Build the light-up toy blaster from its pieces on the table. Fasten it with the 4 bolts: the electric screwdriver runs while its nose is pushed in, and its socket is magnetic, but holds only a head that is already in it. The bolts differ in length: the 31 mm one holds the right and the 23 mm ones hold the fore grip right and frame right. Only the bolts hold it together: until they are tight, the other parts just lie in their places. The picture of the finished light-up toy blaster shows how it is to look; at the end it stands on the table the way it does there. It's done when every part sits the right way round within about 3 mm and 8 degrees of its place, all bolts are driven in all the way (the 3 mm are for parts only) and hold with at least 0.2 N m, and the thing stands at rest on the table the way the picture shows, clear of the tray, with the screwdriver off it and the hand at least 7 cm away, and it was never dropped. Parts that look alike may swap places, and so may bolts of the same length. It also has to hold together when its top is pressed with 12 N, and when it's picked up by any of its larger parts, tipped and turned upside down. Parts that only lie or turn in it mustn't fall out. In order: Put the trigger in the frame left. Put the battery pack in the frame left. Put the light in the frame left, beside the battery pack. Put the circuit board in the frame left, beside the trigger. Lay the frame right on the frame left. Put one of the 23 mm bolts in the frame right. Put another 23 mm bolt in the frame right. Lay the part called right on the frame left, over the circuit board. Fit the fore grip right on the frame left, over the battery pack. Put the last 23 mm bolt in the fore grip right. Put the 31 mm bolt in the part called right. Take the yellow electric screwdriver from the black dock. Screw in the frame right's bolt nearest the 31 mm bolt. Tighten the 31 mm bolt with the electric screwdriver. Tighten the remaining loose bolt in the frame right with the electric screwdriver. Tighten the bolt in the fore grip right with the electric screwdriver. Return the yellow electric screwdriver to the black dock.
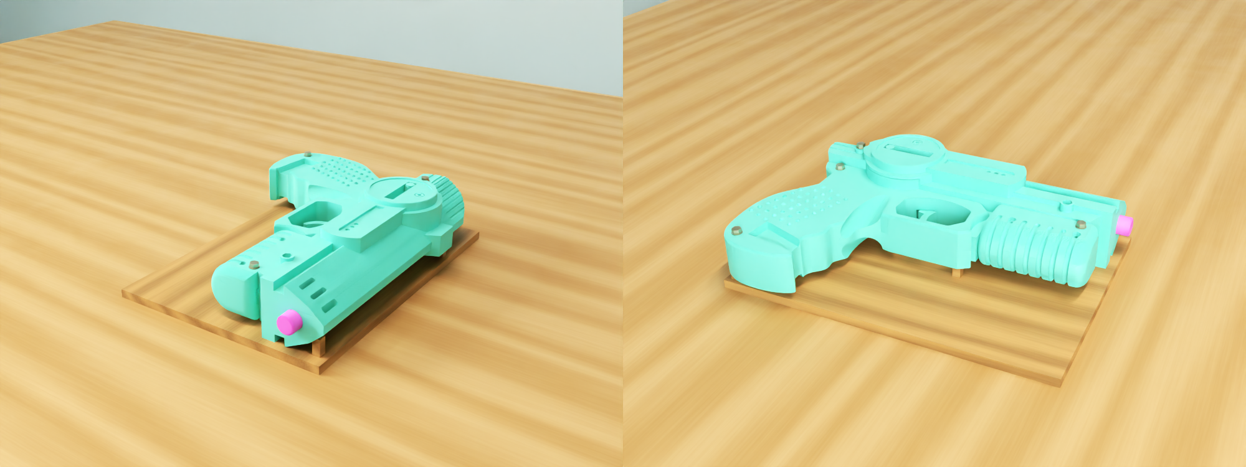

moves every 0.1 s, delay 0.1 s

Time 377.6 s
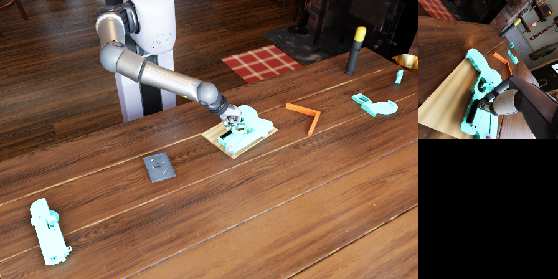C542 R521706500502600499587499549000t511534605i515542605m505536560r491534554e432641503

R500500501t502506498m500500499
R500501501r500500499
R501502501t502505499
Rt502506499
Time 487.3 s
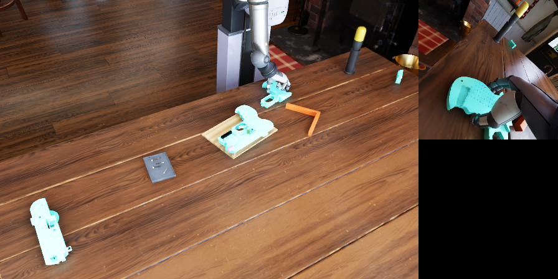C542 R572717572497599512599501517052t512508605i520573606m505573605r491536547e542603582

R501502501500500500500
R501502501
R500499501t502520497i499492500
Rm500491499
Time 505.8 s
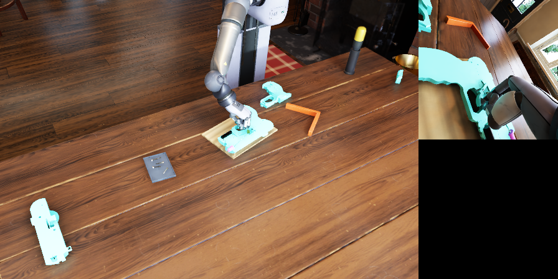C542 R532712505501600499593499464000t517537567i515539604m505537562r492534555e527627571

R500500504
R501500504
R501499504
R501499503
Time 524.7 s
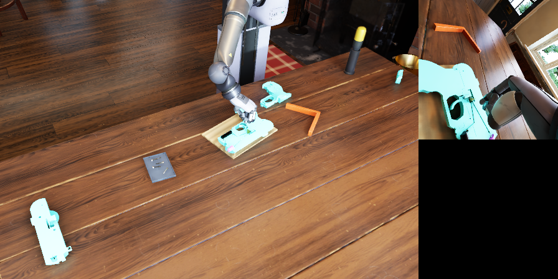C542 R535702500501600498593499464000t517537567i515539604m505537562r492534555e530625571

hold
hold
R500499501
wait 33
Rt500500501i499503501
Rt500500510i499513503m500500507
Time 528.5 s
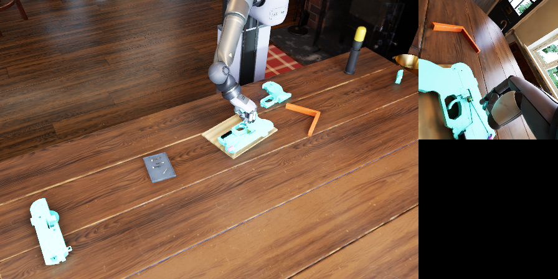C542 R535701500501600498593499464000t517537567i515539604m505537562r492534555e529625571

Rt498489529i500529504m499507524
Rt496466535i502540501m499529539
Rt496457524i505537497m500548533
Rt498465508i505524496m501539518
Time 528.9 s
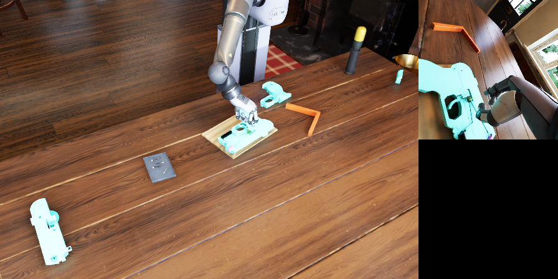C542 R535701500501600498593499464032t514517602i515573608m504552597r492534555e529625571

Rt499481499i504511497m501524502
Rm501512499
Rt500497499
hold
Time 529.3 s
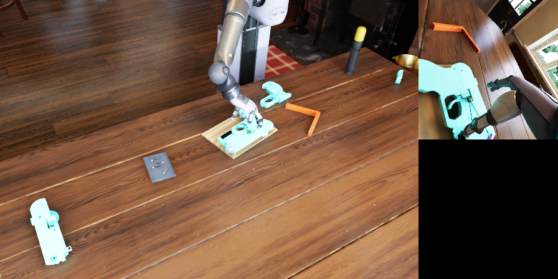C542 R535701500501600498593499464081t513491604i520587605m505588605r492534555e529625571

hold
Rt500502500i501500500m500498500
R504499507500498500500t500506501i500499500
R509499516500496500500t500511503i500497501m500496501
R517498529500493500500t500517502i499494501m500492501r500500498
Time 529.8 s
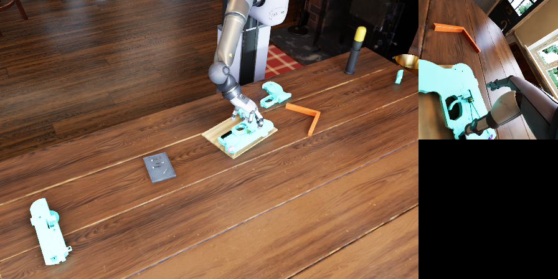C542 R535701501501600498594499465079t513494604i520584606m505588605r492534555e530625571

R523498540500491500500t500521502i499493502m500490501
R527497548500488501500t500516500r500500498e508461516
R529497553500487501500t500487498i501504498m500503499r500500502
R531497556500486500500i501506498
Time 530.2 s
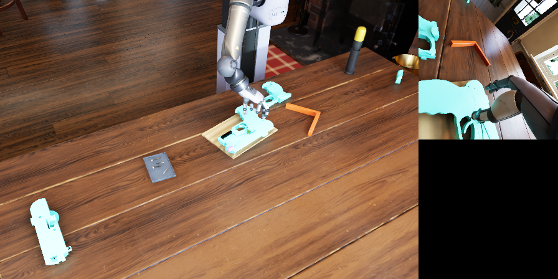C542 R543701515501600498597499476051t513514606i519577607m505578606r492534553e533614575

R533498557501486500500
R534499557501486500500e508474519
R534499557501485500500
R532499555501486500500
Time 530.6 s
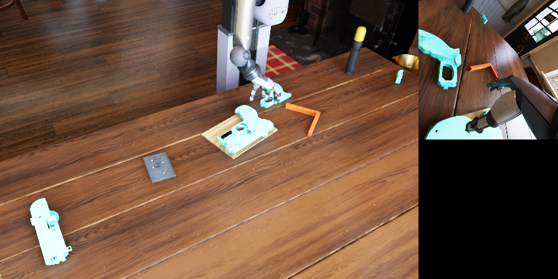C542 R555701535501600498600499493075t513496605i520583605m505584605r491534555e536602582

R530498552501487500500
R526498545501489500500
R522498538500490500500e503488512
R517498530500492500500
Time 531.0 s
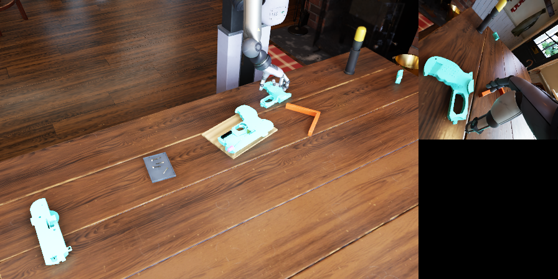C542 R565700552501600498600499509076t513495604i520583605m505584605r491534555e539595589

R513498523500494500500
R509499516501496500500
R505499509
hold
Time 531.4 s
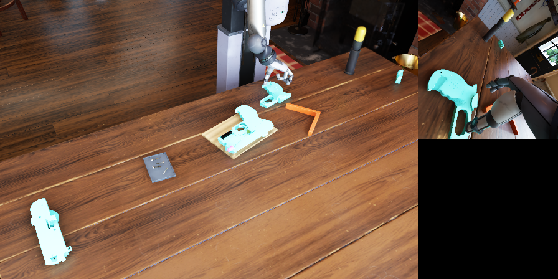C542 R569700560501600499599499516076t513495604i520583605m505584605r491534555e540592592

hold
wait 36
R502502503
R503507508499500500500
R504515514
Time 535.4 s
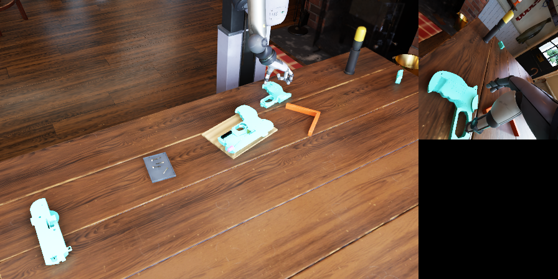C542 R569700561501600499599499516076t513495604i520583605m505584605r491534555e540592592

R505522520
R506526522
R506526521499500500500e482516485
R505523517
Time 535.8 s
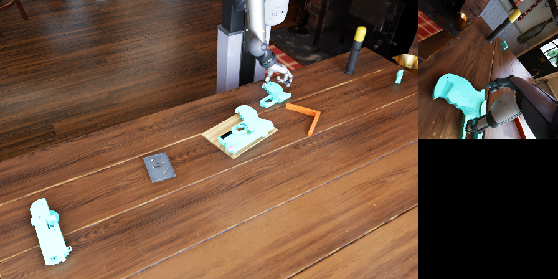C542 R571707566501600498599499516076t513495604i520583605m505584605r491534555e537595588

R504519513
R503516509
R502513505
R501510502
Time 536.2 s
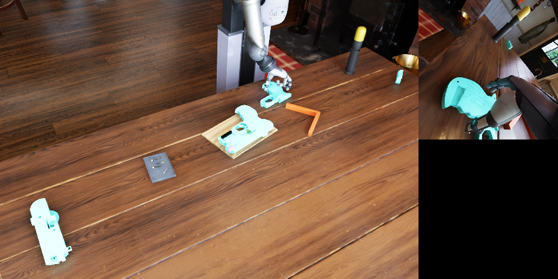C542 R572715571501600497599499516076t513495604i520583605m505584605r491534555e532600584

R500507500
R500505500
hold
hold
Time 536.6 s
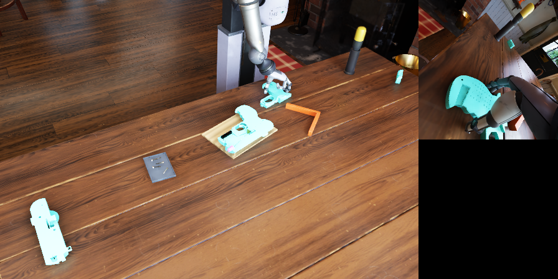C542 R572718571501600497599499516076t513495604i520583605m505584605r491534555e531603582

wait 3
Rm500500501
hold
Rt500505500i500495500m500494501
Rt500512500i500489500m500488500
Rt500512500i500489500
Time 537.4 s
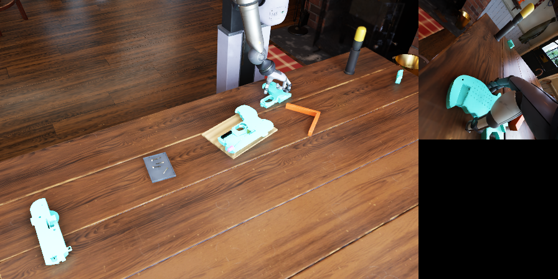C542 R572718572502600497599499516070t513498605i520580606m505582606r491534555e530603581

Rt499511500i500489500m500489500
Rt500501500i500501500m500500499
Rt500507500i499498500m500497500r500500499
Rt501516499i499494500m500494499r500500497
Rt501519499i499491500m500491500
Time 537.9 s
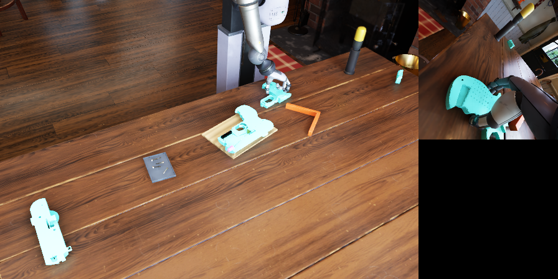C542 R572718572502600498599499516057t513505605i520574606m505575605r491534555e530604581

Rt501517499m500491499r500500498
Rt501518498i499488500m499489499r500500498
Rr500500498
Rr500500498
Rr500500498
Rt501519498r500501498
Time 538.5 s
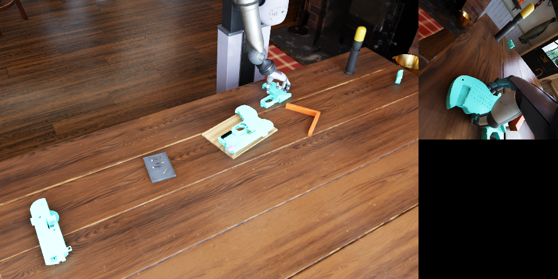C542 R572718572502600498599499516054t513507605i520573606m505574605r492534550e530603581

Ri500489499r500501498
Rr500501498
hold
Rm500490499r500501499
Rr500501499
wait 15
R500496501
R500487501t502519498
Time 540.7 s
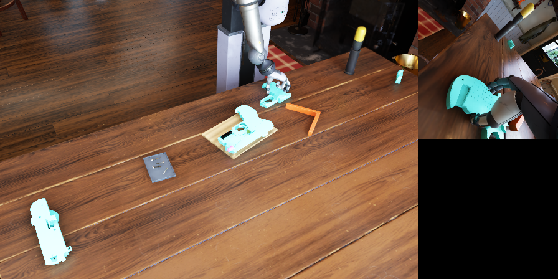C542 R572718571502600497599499516054t513507605i520573605m506574605r491536547e530603581

R500475499
R497463496i499490500
R492459489t501519498e512470528
R484463476499500500500t500519498
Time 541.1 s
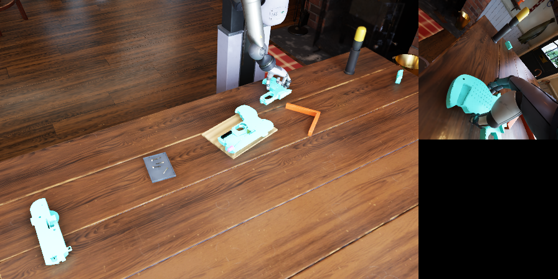C542 R572711571502600497599499516054t514507605i520573605m506574605r491536547e533597586

R477472464
R472483457499500500500
R470491455499500500500
R469495454498500500500
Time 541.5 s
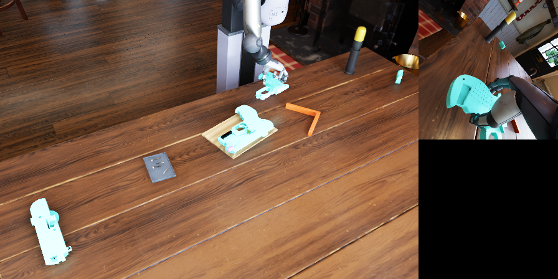C542 R565700560502600497599499516054t514507605i520573605m506574605r491536547e536592592

R469497453498499501500e493519482
R469499453498499501500
R470501453
R470503456498500500500
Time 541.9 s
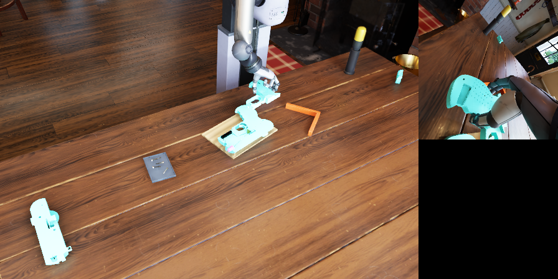C542 R553699543502600495599499517054t514507605i520573605m506574605r491536547e534598585

R473506461
R478510470498500500500
R485513480t500519498
R493515490
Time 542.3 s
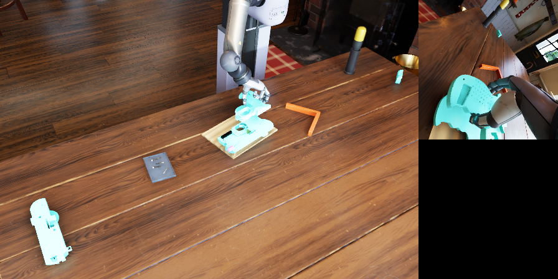C542 R543702528502600494598499517054t514507605i520573605m506574605r491536547e532608578

R498514497
R501509500
hold
hold
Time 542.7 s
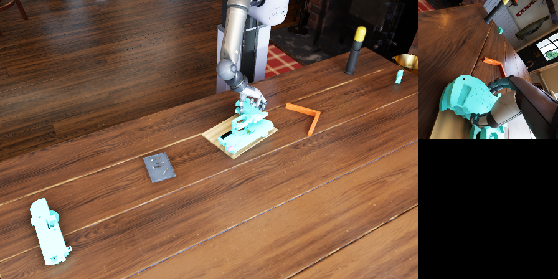C542 R541707525502600493599499517054t513507605i520573605m506574605r491536547e531614575

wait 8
Rt500519498
hold
hold
hold
Ri500490500
hold
hold
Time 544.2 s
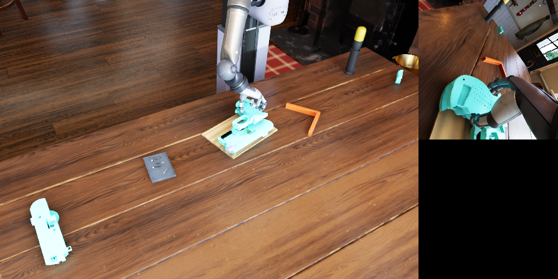C542 R542707525502600493599500517054t513507605i520573605m506574605r491536547e531614575

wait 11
Rt501519498
hold
hold
hold
hold
hold
hold
hold
hold
hold
R500502501497500500500e494499501
R500505501494499500500
R500506502
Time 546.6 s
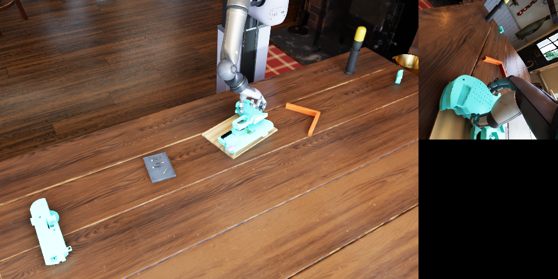C542 R542708525502600491599500517054t513507605i520573606m506574605r491536547e530614575

R501504502497499500500
R501502501
R501501501
R501501501t502519498m499490499
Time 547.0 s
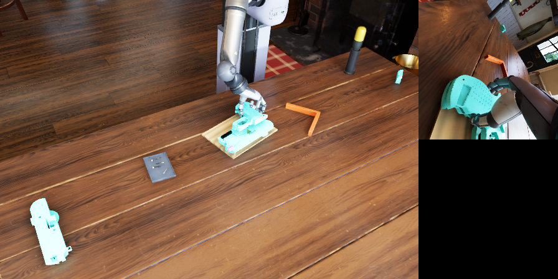C542 R542710525502599488598500518054t513507605i520573606m506574605r491536547e529614576

R501500502
hold
R500499503
Rt500519498
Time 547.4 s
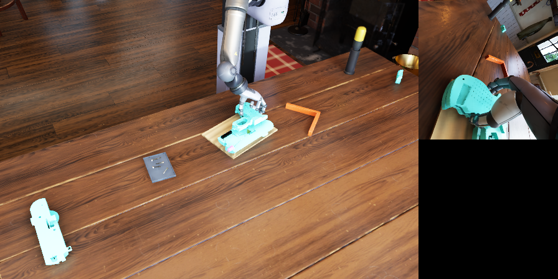C542 R542710525502599488598500518054t514507605i520573606m505574605r491536547e529614576

hold
R500499500
hold
R500499500
R500499500
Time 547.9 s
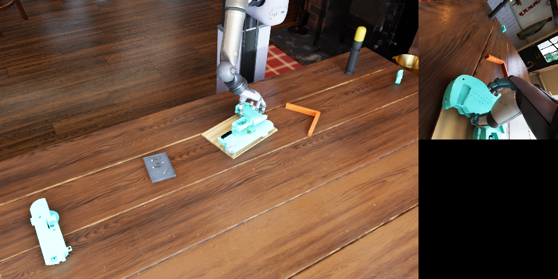C542 R542710525502599488598500518054t514507605i520573606m505574606r491536547e529614576

R500498500501500500500
R501498500
R502498501
Rt500519498
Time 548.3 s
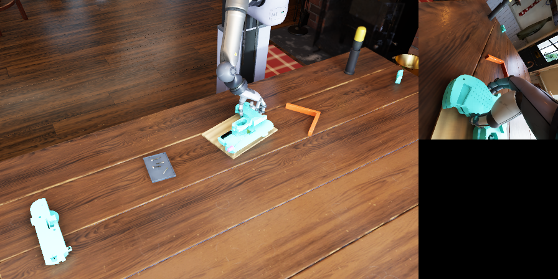C542 R541710525502599489598500518054t514507605i520573606m505574606r491536547e529614575

hold
R501499502
Rm500491499
Rt499519498
hold
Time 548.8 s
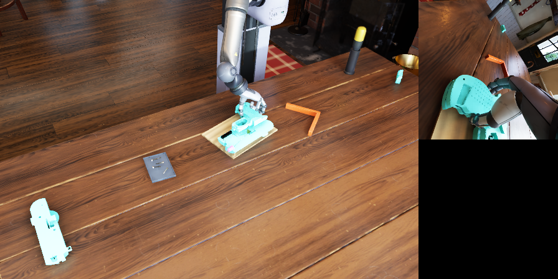C542 R542711525502599489598500518054t514507605i520573606m505573606r491536547e529614575

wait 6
R500499501501500500500
hold
R500500500502500500500
hold
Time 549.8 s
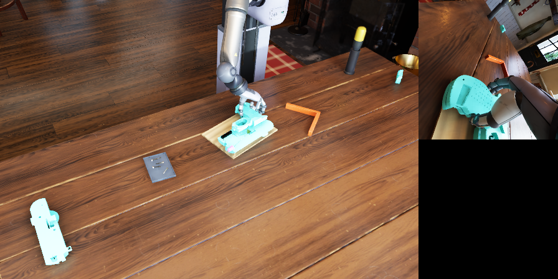C542 R542711525502599490598500518054t513507605i520573606m505573606r491536547e529615575

R500501501502500500500
R500501501502499500500
R500501501502499500500
R500501500
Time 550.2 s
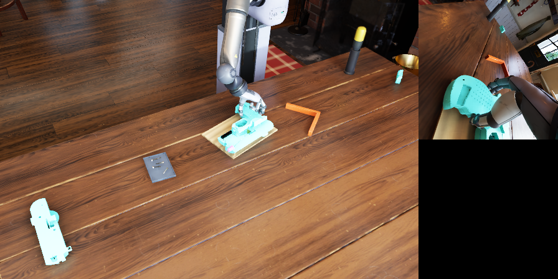C542 R541711525502600492598499518054t513507605i520573606m505573606r491536547e530616574

R500500501501500500500
R501500501
Rt500519497i500489499m499490498
Rt501519497i500488499m500490498
hold
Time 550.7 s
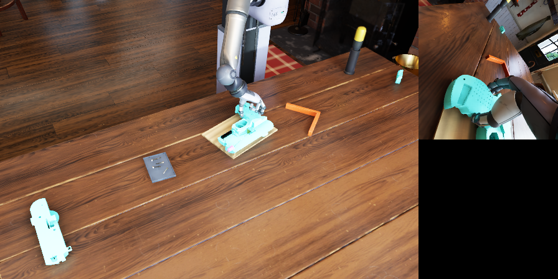C542 R541712525502600494598499518048t512510605i520570605m505570605r491536547e530617574

Ri499489499m500491498
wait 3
R500500501t501515498i500492500m499494499
Rt500505500i500497500m500498500
Rt500499500i500501500m500501500
Rt500498500i500502500m500502500
Rt500497500i500503500m500503500
Rt500496500i500504500m500504500
Rt500490500i500510500m500509500r500499504
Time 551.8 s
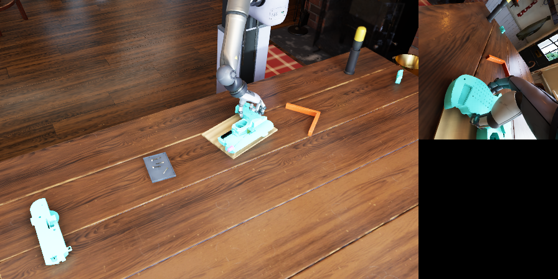C542 R541712525502600494598499518054t512506605i520574606m505573606r491536547e530617574

Ri500507500
Rr500499504
Rr500499504
Rr500499504
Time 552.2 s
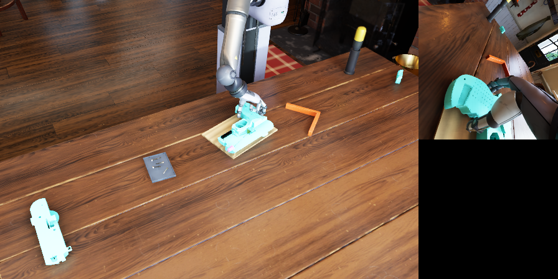C542 R541712525502600494598499518072t512497605i520581606m505581606r492535551e530617574

Rr500499503
Rr500500502
Rr500500501
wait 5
R501495501
R501490501
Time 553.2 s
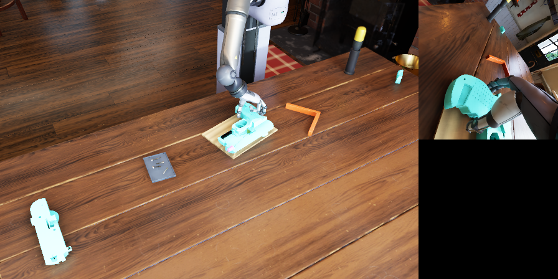C542 R541712525502600494598499518072t512497605i520581606m505581606r492534555e530617574

R501484498
R501480494
R501478488
R501479484
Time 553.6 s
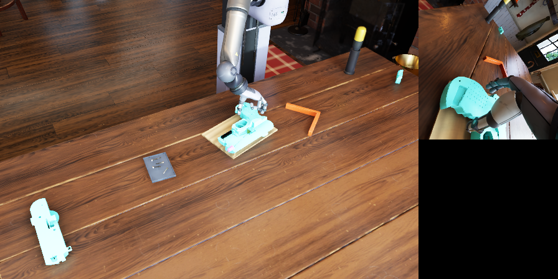C542 R542708524502600494598499518072t512497605i520581606m505581606r492534555e531615575

R500482482
R499486483
R499490488
hold
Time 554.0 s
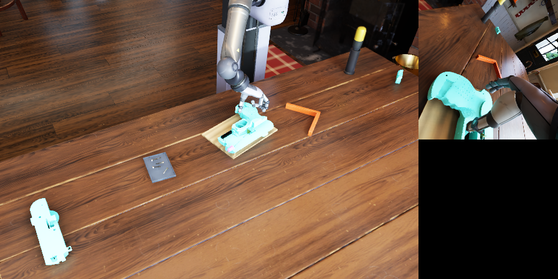C542 R541701518502600494598499518072t512497605i520581606m505581606r492534555e532616574

hold
hold
hold
hold
R501499501
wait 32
Ri500501500
Rt500499500i498502500m499493499
Rt500497500i496504500m499475491
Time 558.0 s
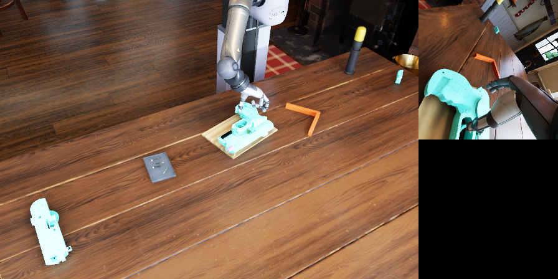C542 R541700516502600494598499518072t512497605i520581606m505581606r492534555e532617574

Rt500494499i494506499m499460473
Rt501494498i495505498m500466463
Rt501496499
hold
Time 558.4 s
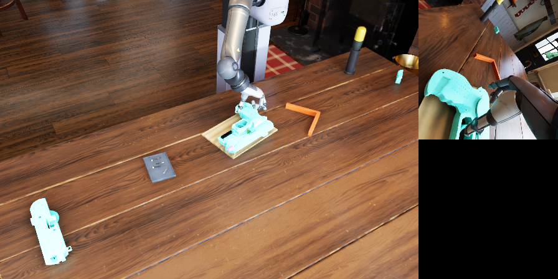C542 R541700516502600494598499518060t512491604i514587605m504541580r492534555e532617574

Rt500499500m501498494
Rm501500495
hold
hold
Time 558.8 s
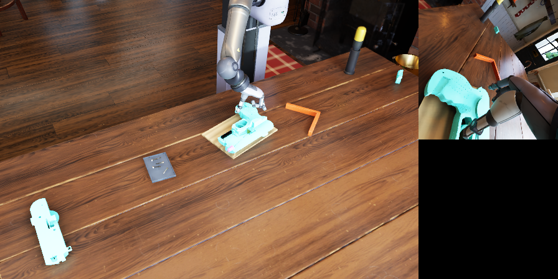C542 R541700516502600494598499518059t513489603i513586605m505536564r492534555e532617574

hold
B501497500
B502489500
B503478500
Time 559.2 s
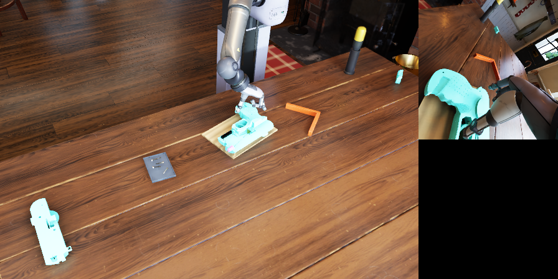C542 R541700516502600493598499518060t513489603i513586605m506537562r492534555e531617573

B505467500
B507458500
B508450500
B509443501
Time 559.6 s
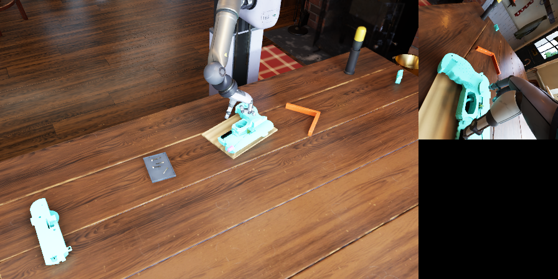C542 R529700506502600493598499518060t513489603i513586605m506537562r492534555e521617565

B510438501
B510435500
B510433500
B511433500
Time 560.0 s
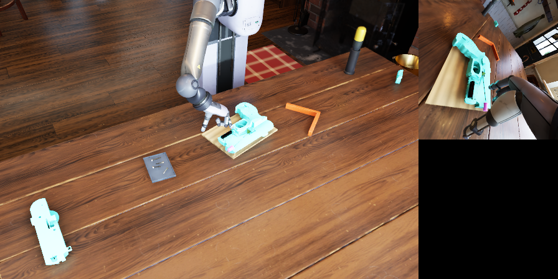C542 R508700489502600494598499518060t513489603i513586605m506537562r492534555e501617548

B511435500
B510438501
B509443501
B508449500
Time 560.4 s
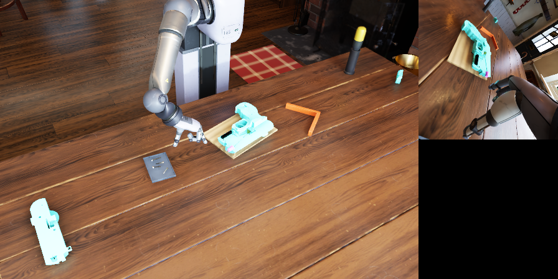C542 R487700471502600494598499519060t513489603i513586605m506537562r492534555e479617530

B507457500
B505467500
B504477500
B502487500
